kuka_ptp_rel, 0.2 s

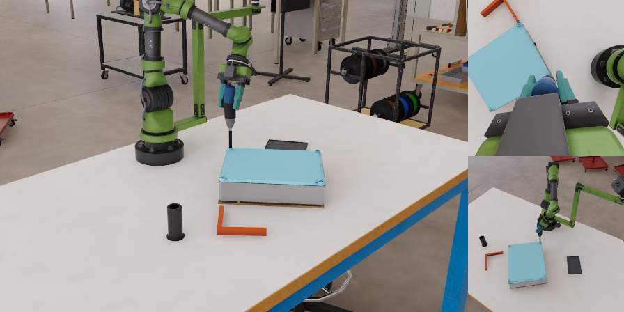R joints 7 -9 42 121 -47 88 85, 260 84 232, 16 -43 -89, -94 -35 0, 41. Camera 1523 -1155 803, -65 65 -39, 71 71 0

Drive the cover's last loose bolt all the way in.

GRIP(1.4)
